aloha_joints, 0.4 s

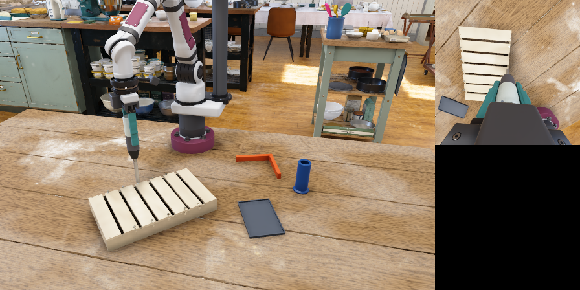R joints 10 16 108 -18 65 19, 356 -62 954, 0 0 -100, -73 -69 0, 35. Camera 1113 360 1376, -86 -20 -47, -23 97 0
[0.169, 0.282, 1.886, -0.319, 1.139, 0.334, 0.44]

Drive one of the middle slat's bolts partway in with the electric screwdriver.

[0.177, 0.271, 1.898, -0.315, 1.133, 0.326, 0.01]
